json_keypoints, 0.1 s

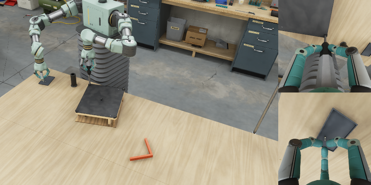R 529 -134 31, 0 0 -100, -43 90 0, 11, tips 0 -14 133, 12 6 133, -11 7 133. L 385 224 222, 1 3 -100, 94 -34 0, 22, tips 0 19 145, 12 -8 145, -20 -13 145. Base. Camera 1358 1321 1162, -65 -45 -61, -61 79 8
{"right": {"points": [528.6, -133.5, 151.4, 535.4, -147.8, 31.4, 522.0, -120.0, 31.3], "thumb": [0.0, -13.6, 132.8], "index": [11.9, 6.4, 132.7], "middle": [-11.4, 6.7, 133.1]}, "left": {"points": [383.2, 221.1, 341.6, 404.2, 217.2, 221.7, 365.2, 231.5, 221.6], "thumb": [0.0, 18.6, 144.7], "index": [12.0, -8.2, 145.0], "middle": [-19.6, -12.6, 145.4]}, "base": [0.0, 0.0, 0.000]}

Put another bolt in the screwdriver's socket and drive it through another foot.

{"right": {"points": [529.5, -133.0, 150.8, 536.1, -147.6, 30.8, 522.7, -119.7, 30.7], "thumb": [0.0, -12.8, 132.8], "index": [11.4, 6.1, 132.9], "middle": [-11.4, 6.8, 133.0]}, "left": {"points": [383.2, 222.1, 324.6, 396.4, 220.6, 204.6, 371.2, 229.9, 204.7], "thumb": [0.0, 3.0, 137.0], "index": [-10.0, 5.4, 129.8], "middle": [4.8, 3.2, 131.7]}, "base": [0.0, 0.1, 0.000]}
